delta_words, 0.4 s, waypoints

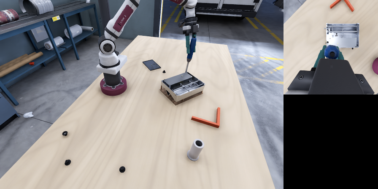R 291 362 799, 14 93 -33, -92 0 -39, 29. Camera 591, 0 66 75, 100 0 0

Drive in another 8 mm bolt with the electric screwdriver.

R down 5 tipaway 0 close 29
